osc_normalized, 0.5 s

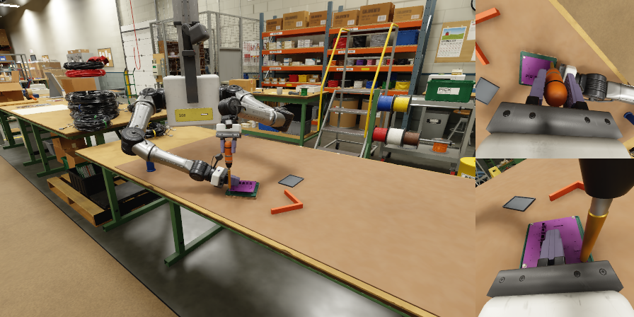R 540 175 50, 32 92 -23, 95 -33 0, 0. L 570 141 207, 32 -10 -94, -30 -95 0, 31. Base. Camera 1561 50 537, -93 12 -35, 14 99 -2

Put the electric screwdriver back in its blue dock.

[0.000, 0.000, 0.000, 0.000, 0.000, 0.000, 0.99, -0.001, -0.001, 0.112, 0.000, 0.000, 0.000, 0.99, 0.000, 0.000, 0.000]
